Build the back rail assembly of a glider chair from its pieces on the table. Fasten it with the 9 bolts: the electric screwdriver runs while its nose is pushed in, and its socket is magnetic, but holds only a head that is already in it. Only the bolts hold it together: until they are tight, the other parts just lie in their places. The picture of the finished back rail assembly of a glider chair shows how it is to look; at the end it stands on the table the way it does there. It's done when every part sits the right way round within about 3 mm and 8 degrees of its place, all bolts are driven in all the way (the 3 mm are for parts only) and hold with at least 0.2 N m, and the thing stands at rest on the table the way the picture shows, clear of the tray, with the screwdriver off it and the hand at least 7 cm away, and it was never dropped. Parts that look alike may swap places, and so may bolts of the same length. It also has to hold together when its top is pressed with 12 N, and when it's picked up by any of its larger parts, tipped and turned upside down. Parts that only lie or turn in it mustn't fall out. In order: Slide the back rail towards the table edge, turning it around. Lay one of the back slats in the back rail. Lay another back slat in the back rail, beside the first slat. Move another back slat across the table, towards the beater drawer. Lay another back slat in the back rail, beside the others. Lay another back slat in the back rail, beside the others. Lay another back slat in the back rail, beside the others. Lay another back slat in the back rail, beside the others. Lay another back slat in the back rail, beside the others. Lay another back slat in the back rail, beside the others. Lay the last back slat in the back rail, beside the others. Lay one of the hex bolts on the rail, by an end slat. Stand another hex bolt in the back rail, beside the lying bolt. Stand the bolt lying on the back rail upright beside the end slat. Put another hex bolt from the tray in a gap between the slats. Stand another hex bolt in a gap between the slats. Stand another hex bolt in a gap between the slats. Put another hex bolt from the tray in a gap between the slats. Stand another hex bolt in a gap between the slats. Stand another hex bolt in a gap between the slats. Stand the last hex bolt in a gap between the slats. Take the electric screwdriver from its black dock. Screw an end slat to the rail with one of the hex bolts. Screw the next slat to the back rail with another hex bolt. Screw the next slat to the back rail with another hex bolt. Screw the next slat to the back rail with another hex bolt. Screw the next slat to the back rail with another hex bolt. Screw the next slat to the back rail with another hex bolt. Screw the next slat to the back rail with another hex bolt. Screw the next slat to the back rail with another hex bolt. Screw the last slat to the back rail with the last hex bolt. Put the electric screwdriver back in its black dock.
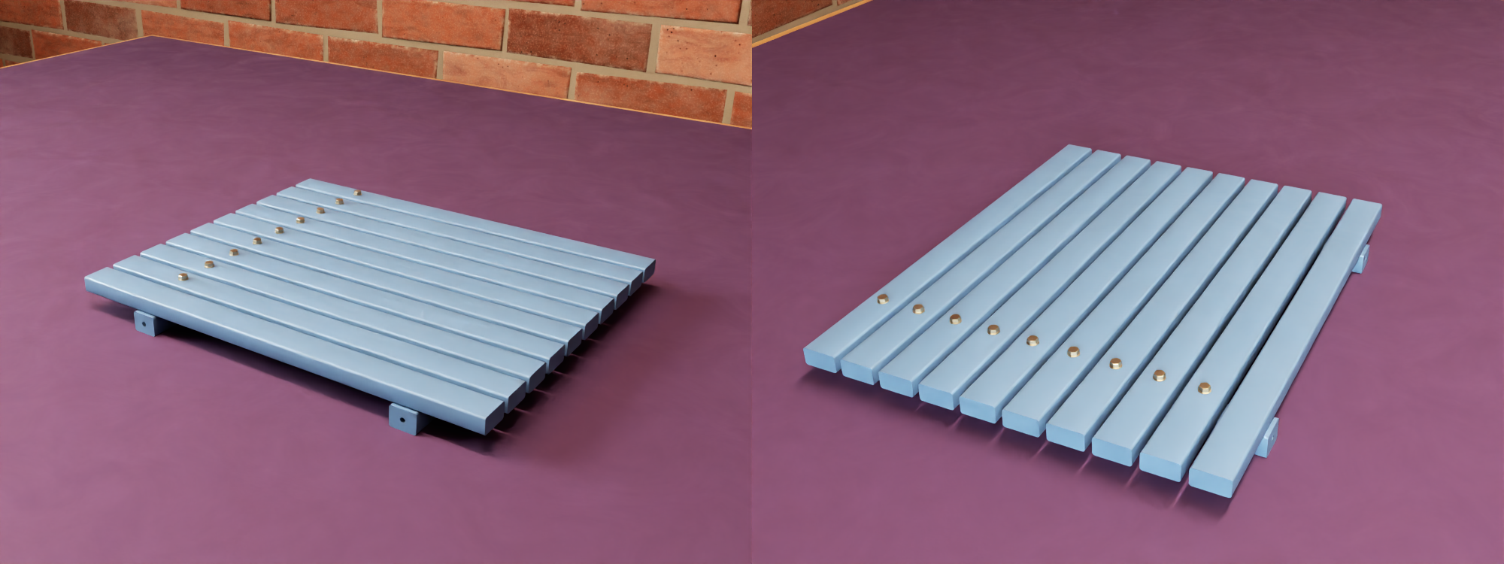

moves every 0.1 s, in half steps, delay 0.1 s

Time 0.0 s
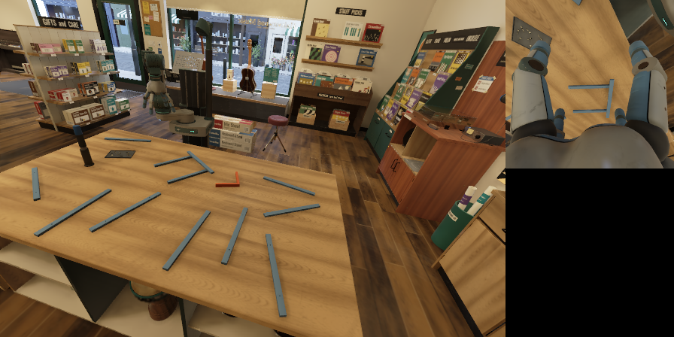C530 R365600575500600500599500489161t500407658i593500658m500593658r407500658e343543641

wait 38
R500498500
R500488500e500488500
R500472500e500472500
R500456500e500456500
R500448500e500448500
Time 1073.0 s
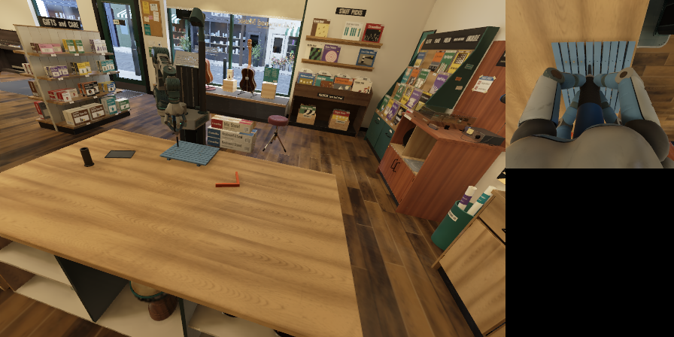C530 R390628570499600502585500552025t500477656i523500655m500522656r479500656e357532625

R496502501i472497483m497477487r527497484
R500500502i472497483m497477487r527497484
R500502500i472497483m497477487r527497484
Ri472497483m497477487r527497484
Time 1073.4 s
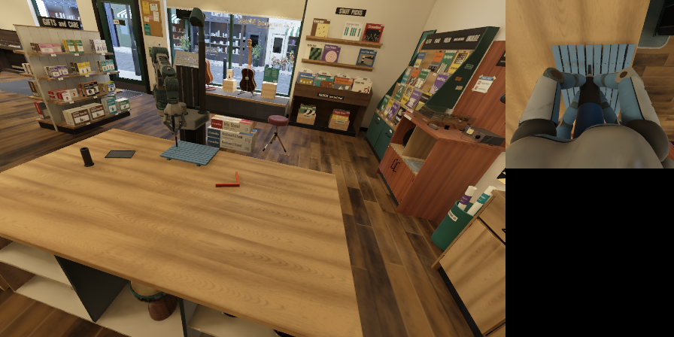C530 R389629571499600502585500552025t500477656i523500655m500522656r479500656e356532626

R500500500i472497483m497477487r527497484
R500500500i472497483m497477487r527497484
R500502500i472497483m497477487r527497484
R500504500i472497483m497477487r527497484
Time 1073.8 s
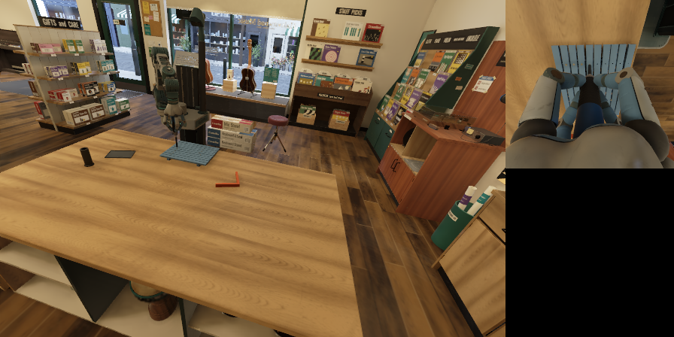C530 R389629571499600502585500552025t500477656i523500655m500522656r479500656e356532625

Ri472497483m497477487r527497484
R498500500i472497483m497477487r527497484
R498500500i472497483m497477487r527497484
Ri472497483m497477487r527497484
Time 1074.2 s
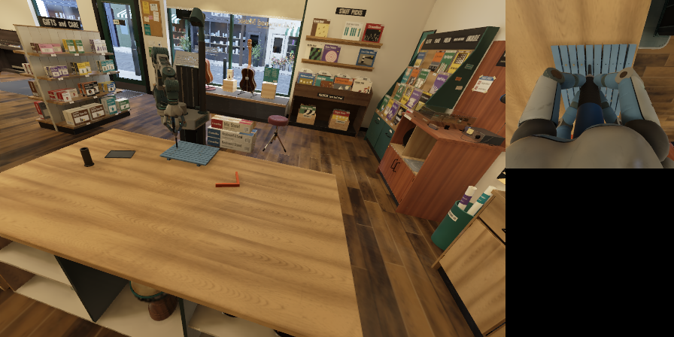C530 R388630571499600502585500552025t500477656i523500655m500522656r479500656e357532625

Ri472497483m497477487r527497484
Ri472497483m497477487r527497484
Ri472497483m497477487r527497484
Ri472497483m497477487r527497484
Ri472497483m497477487r527497484
Ri472497483m497477487r527497484
Ri472497483m497477487r527497484
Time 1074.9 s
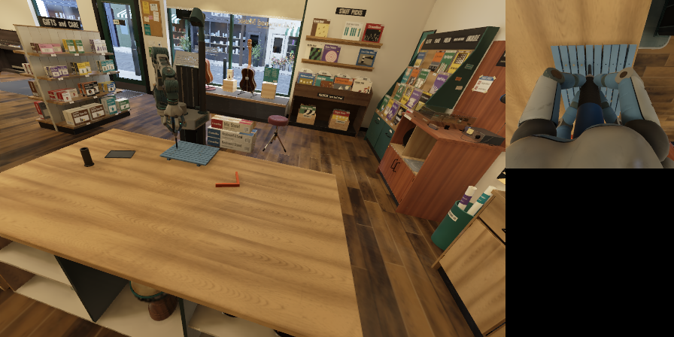C530 R388630571499600502585500552025t500477656i523500655m500522656r479500656e356532625

Ri472497483m497477487r527497484
Ri472497483m497477487r527497484
Ri472497483m497477487r527497484
R500500500i472497483m497477487r527497484
R500502498i472497483m497477487r527497484
R500504498i472497483m497477487r527497484
R500506498i472497483m497477487r527497484
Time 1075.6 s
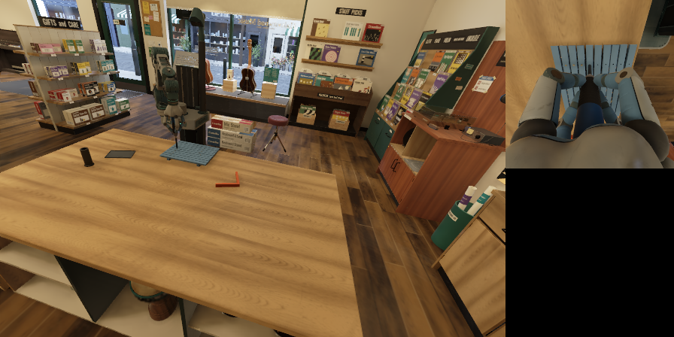C530 R388631571499600502585500552025t500477656i523500655m500522656r479500656e357532625

R498506500i472497483m497477487r527497484
R498506500i472497483m497477487r527497484
R500506500i472497483m497477487r527497484
R500506500i472497483m497477487r527497484
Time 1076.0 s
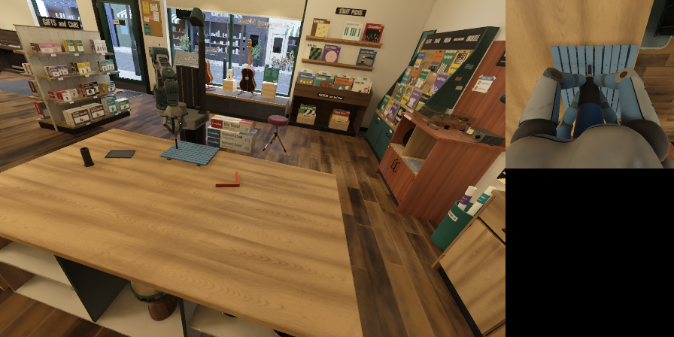C530 R388632570499600502585500552025t500477656i523500655m500522656r479500656e357532624

Ri472497483m497477487r527497484
R500506500i472497483m497477487r527497484
Ri472497483m497477487r527497484
R500506500i472497483m497477487r527497484
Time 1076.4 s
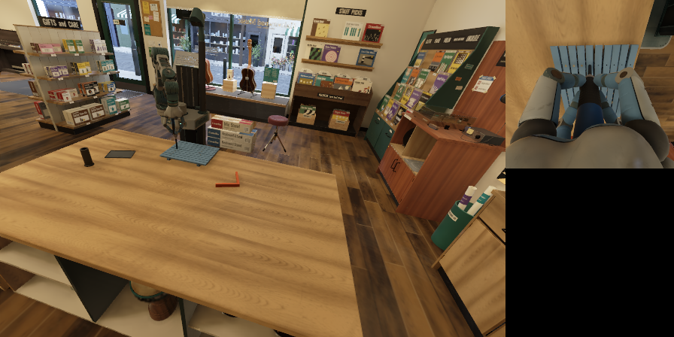C530 R388633570499600502585500552025t500477656i523500655m500522656r479500656e357533624

R498506500i472497483m497477487r527497484
Ri472497483m497477487r527497484
R500506500i472497483m497477487r527497484
Rt499516492i472497483m497477487r527497484
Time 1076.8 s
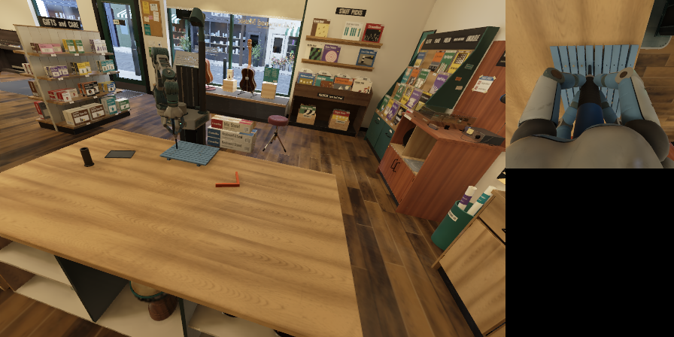C530 R388633570499600502585500552025t500477656i523500655m500522656r479500656e357533624

R500508500t499516492i472497483m497477487r527497484
Rt499516492i472497483m497477487r527497484
Rt499516492i472497483m497477487r527497484
Rt499516492i472497483m497477487r527497484
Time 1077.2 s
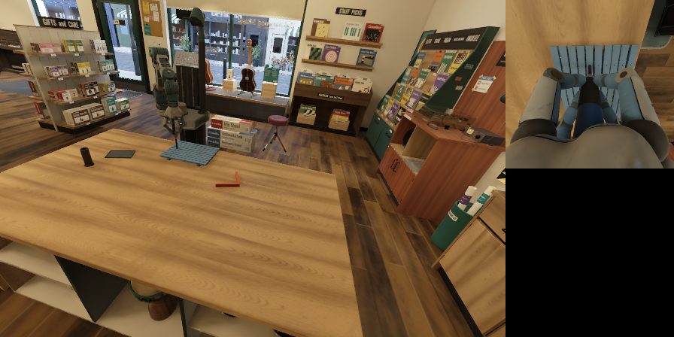C530 R388633570499600502585500552025t500477656i523500655m500522656r479500656e357533623

Rt499516492i472497483m497477487r527497484
Rt499516492i472497483m497477487r527497484
R498508500t499516492i472497483m497477487r527497484
Rt499516492i472497483m497476487r527497484
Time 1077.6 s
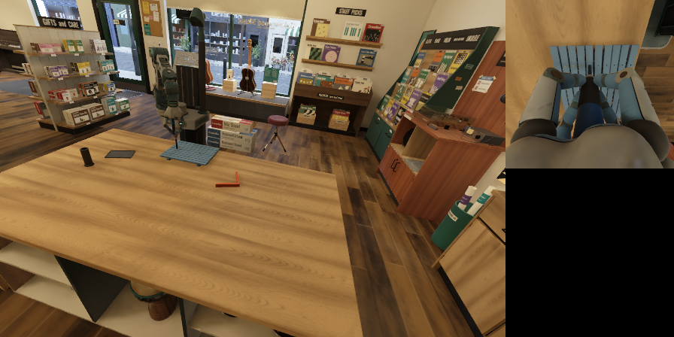C530 R388633570499600502585500552025t500477656i523500655m500522656r479500656e357533623

Ri472497483m497476487r527497484
R500506500i472497483m497476487r527497484
Ri472497483m496476487r527497484
R500508500t499516492i472497483m496476487r527497484
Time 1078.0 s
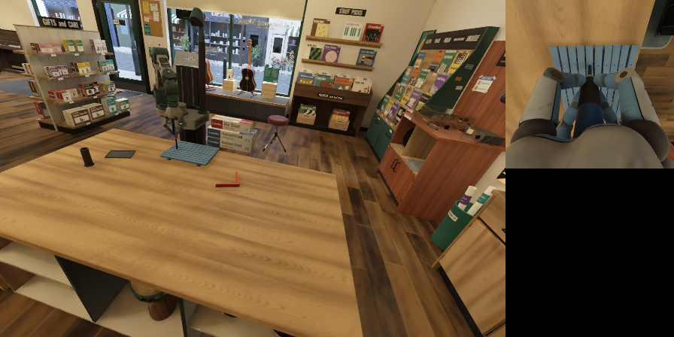C530 R388633570499600502585500552025t500477656i523500655m500522656r479500656e357533623

Rt499516492i472497483m496476487r527497484
Rt499516492i472497483m496476487r527497484
Rt499516492i472497483m496476487r527497484
Rt499516492i472497483m496476487r527497484
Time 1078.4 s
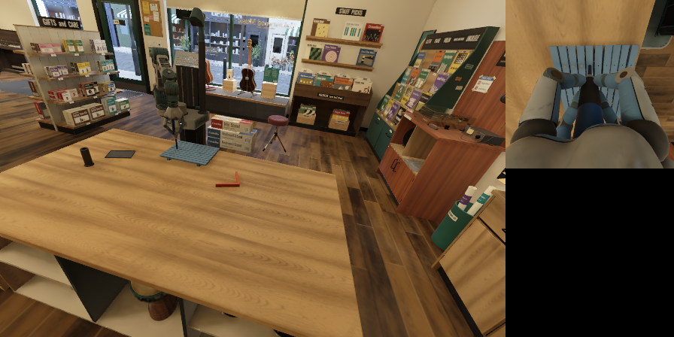C530 R388634570499600502585500552025t500477656i523500655m500522656r479500656e357533623

Rt499516492i472497483m496476487r527497484
Rt499516492i472497483m496476487r527497484
Rt499516492i472497483m496476487r527497484
Rt499516492i472497483m496476487r527497484
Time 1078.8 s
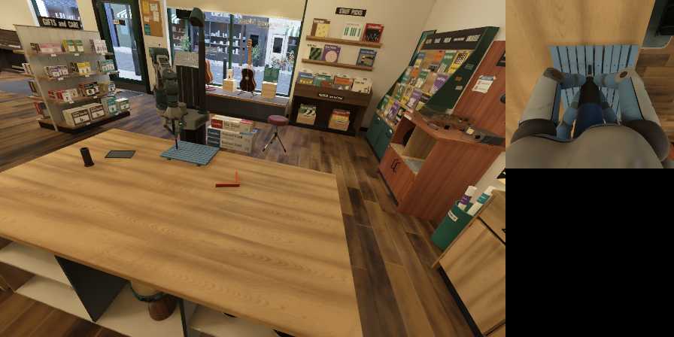C530 R388634570499600502585500552025t500477656i523500655m500522656r479500656e357533623

Rt499516492i472497483m496476486r527497483
Rt499516492i472497483m496476486r527497483
Ri472497483m496476487r527497484
Ri472497483m496476487r527497484
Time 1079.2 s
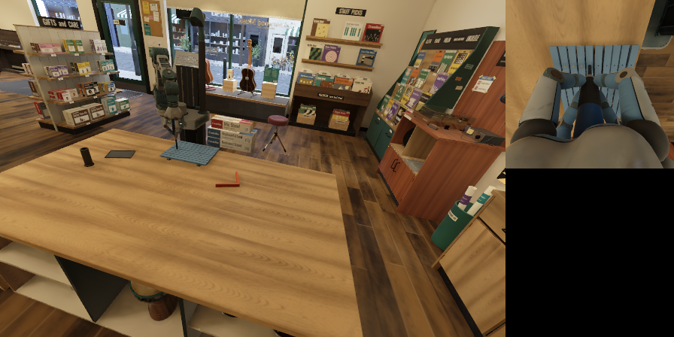C530 R388634570499600502585500552025t500477656i523500655m500522656r479500656e357533623

Ri472497483m496476487r527497484
Ri472497483m496476487r527497484
Ri472497483m496476487r527497484
R500508500i472497483m496476487r527497484
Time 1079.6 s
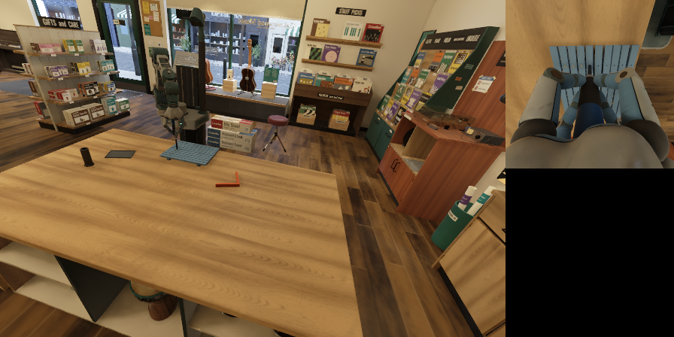C530 R388634570499600502585500552025t500477656i523500655m500522656r479500656e357533623

Ri472497483m496476487r527497484
Ri472497483m496476487r527497484
Ri472497483m496476487r527497484
Ri472497483m496476487r527497484
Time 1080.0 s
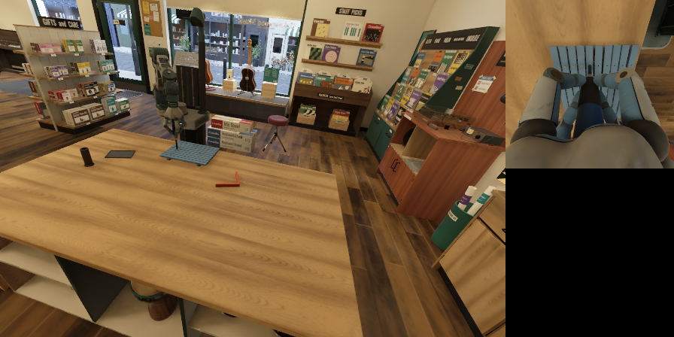C530 R388634570499600502585500552025t500477656i523500655m500522656r479500656e358533623

R498508500i472497483m496476487r527497484
Ri472497483m496476487r527497484
Ri472497483m496476487r527497484
Ri472497483m496476487r527497484
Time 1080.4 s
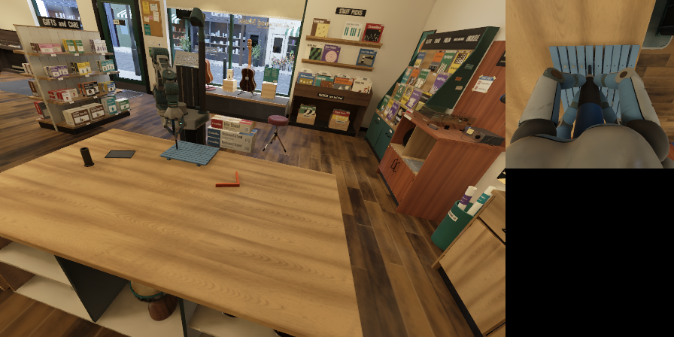C530 R388634570499600502585500552025t500477656i523500655m500522656r479500656e357533623

Ri472497483m496476487r527497484
R500508500i472497483m496476486r527497484
Ri472497483m496476486r527497484
Ri472497483m496476487r527497484
